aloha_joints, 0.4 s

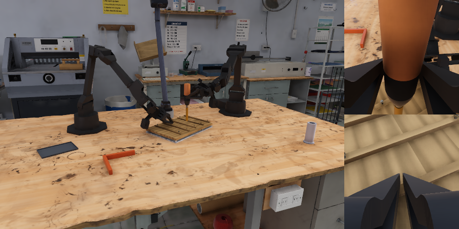R joints 55 15 123 85 30 -116, 233 -47 803, -10 73 -67, 99 13 0, 3. L joints 45 12 106 89 44 70, 322 4 959, -5 -94 -34, -100 5 0, 30. Camera 1417 -471 1230, -90 33 -29, 34 94 1
[0.793, 0.210, 1.845, 1.559, 0.763, 1.224, 0.46, 0.954, 0.258, 2.152, 1.482, 0.531, -2.028, 0.04]

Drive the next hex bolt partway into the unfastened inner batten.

[0.793, 0.210, 1.845, 1.559, 0.763, 1.224, 0.30, 0.954, 0.258, 2.152, 1.482, 0.531, -2.028, 0.04]
